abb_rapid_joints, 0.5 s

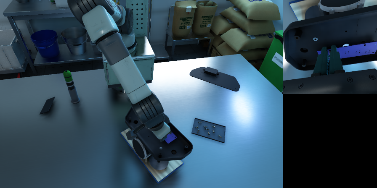R joints 23 56 36 94 -15 46 -101, 494 55 900, -15 32 -94, -91 -41 0, 8. Camera 883 -114 1517, -70 16 -69, 20 98 2
MoveAbsJ [22.5,56.2,36.1,93.5,-14.7,45.6,-101.0], vmax, fine, tool0;
g_MoveTo 8.4;

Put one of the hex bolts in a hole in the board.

MoveAbsJ [22.4,56.6,35.9,93.5,-14.8,45.3,-101.0], vmax, fine, tool0;
g_MoveTo 0.0;
